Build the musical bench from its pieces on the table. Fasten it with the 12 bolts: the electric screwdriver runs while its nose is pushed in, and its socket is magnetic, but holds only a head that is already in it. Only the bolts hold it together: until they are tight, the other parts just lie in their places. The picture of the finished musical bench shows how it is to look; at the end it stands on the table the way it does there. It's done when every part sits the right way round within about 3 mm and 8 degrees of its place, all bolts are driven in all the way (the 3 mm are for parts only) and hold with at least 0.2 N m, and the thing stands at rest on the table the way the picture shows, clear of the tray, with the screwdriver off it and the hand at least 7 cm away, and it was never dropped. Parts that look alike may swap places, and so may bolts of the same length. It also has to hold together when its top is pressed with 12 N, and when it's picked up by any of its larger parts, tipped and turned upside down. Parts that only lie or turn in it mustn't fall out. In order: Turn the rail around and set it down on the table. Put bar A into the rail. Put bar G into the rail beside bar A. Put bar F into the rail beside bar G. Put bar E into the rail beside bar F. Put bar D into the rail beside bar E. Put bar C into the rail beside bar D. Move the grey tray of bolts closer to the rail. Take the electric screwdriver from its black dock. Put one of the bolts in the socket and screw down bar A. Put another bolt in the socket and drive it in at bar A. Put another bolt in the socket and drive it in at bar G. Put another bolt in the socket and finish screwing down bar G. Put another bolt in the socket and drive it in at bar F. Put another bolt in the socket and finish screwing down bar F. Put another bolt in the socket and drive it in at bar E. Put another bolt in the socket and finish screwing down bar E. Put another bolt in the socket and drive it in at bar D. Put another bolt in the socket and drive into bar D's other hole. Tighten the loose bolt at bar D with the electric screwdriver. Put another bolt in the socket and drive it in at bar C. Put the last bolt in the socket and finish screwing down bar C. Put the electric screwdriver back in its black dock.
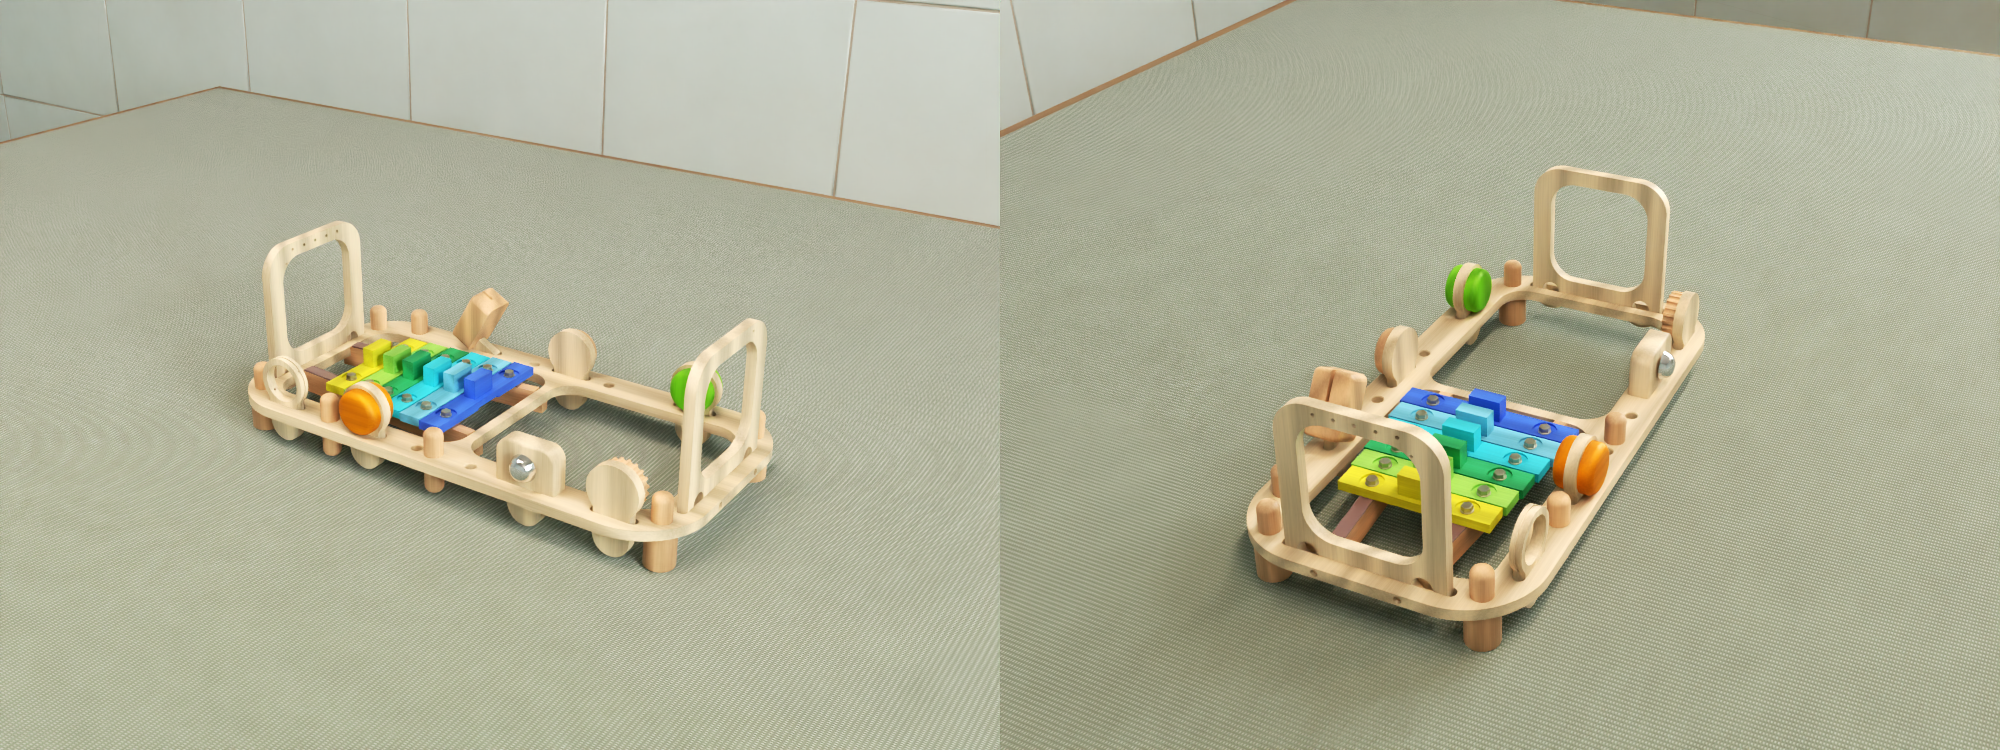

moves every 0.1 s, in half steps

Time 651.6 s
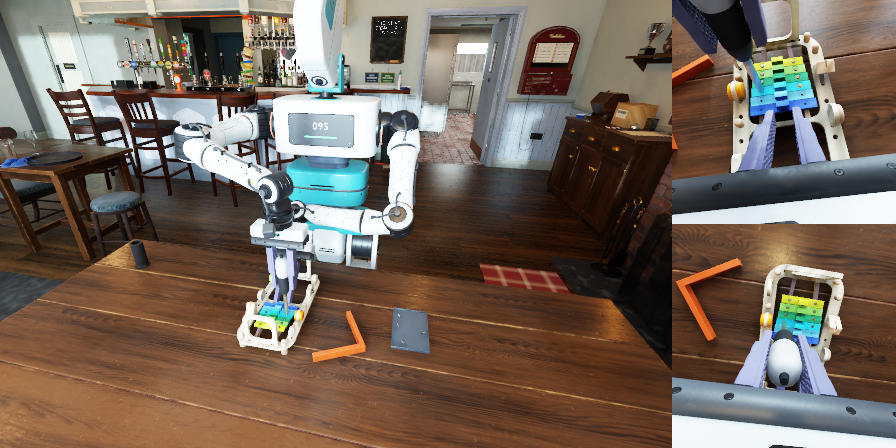C526 R470624420501600499402501519034e409543463 L467651432490578438402502519025e546593454

R500508500
R500508500
hold
hold
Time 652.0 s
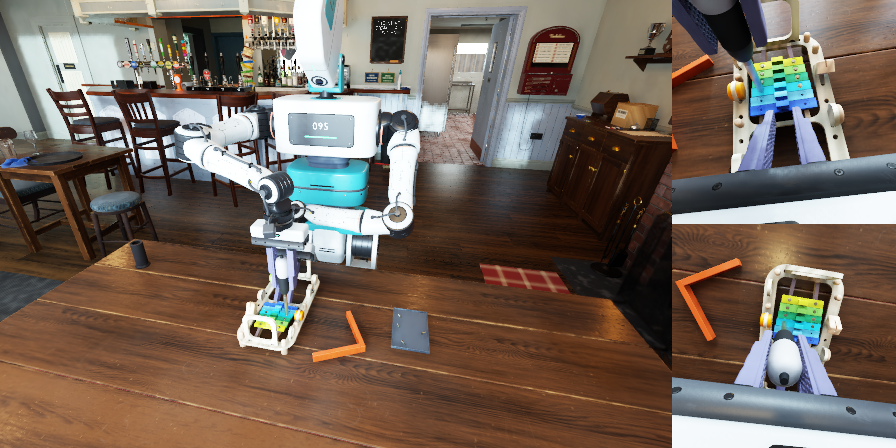C526 R470624420501600499402501519034e409543463 L467651432490578438402502519025e546593454

R500508500
hold
R500508502
hold
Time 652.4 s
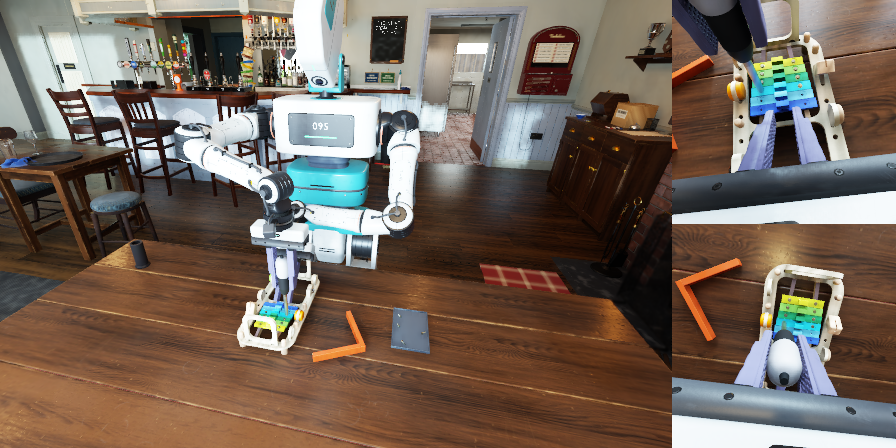C526 R470624420501600498402501520034e409543463 L467651432490578438402502519025e546593454

R500508500
R502508500
R502510500
hold
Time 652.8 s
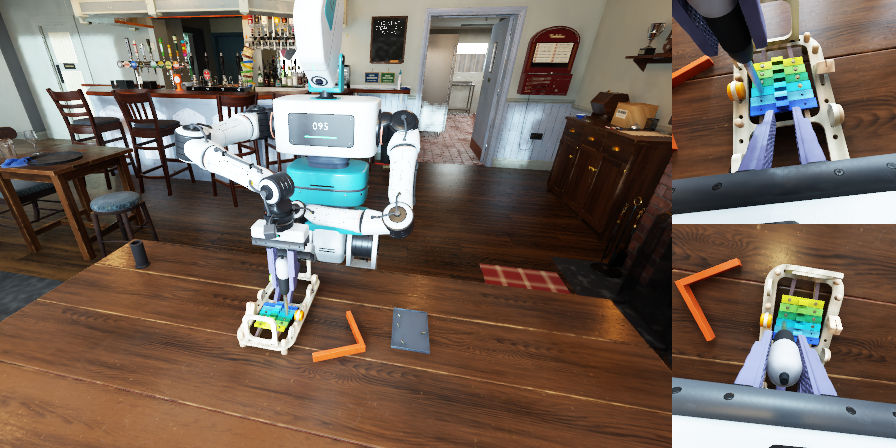C526 R470624420500600498402501519034e409543463 L467651432490578438402502519025e546593454

hold
hold
hold
hold
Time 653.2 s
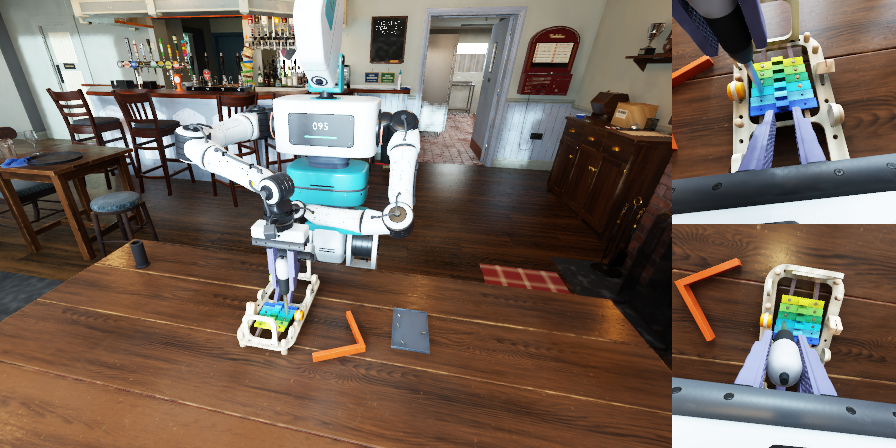C526 R470624420500600498402501519034e409543463 L467651432490578438402502519025e546593454

hold
hold
R500508500
hold
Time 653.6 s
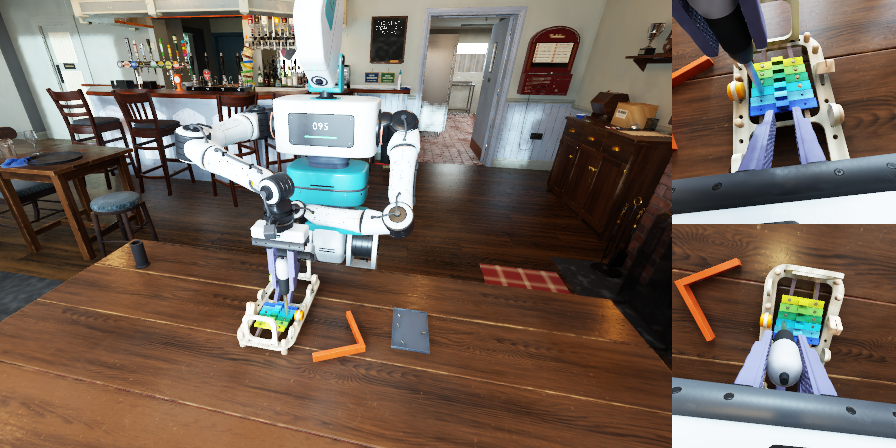C526 R470624420500600498402501519034e409543463 L467651432490578438402502519025e546593454

R500508500
hold
R500510500
hold
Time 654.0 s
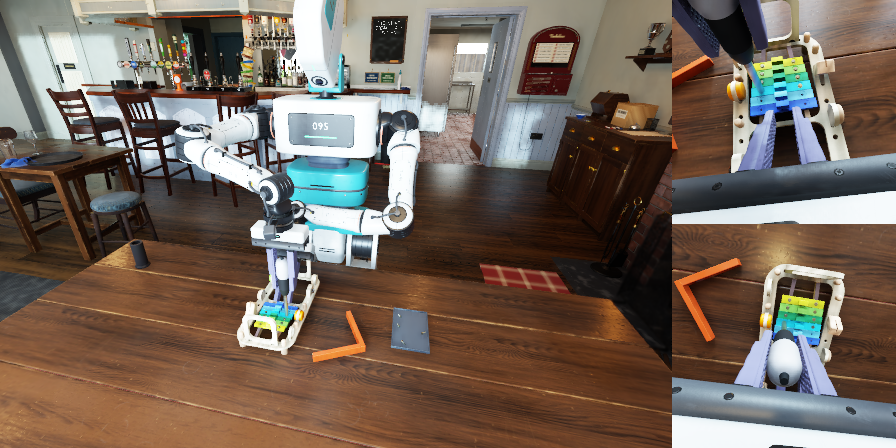C526 R470625420501600499402501519034e409544463 L467651432490578438402502519025e546593454

hold
hold
hold
hold
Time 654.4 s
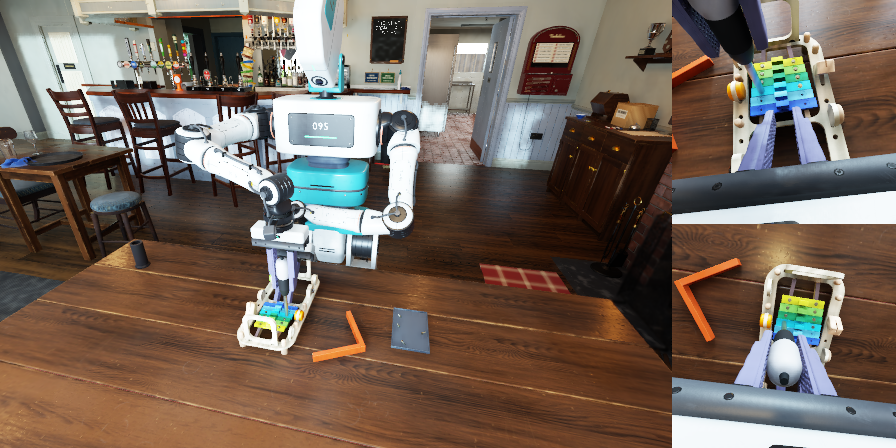C526 R470625420501600499402501519034e409544463 L467651432490578438402502519025e546593454

hold
R500510500
hold
hold
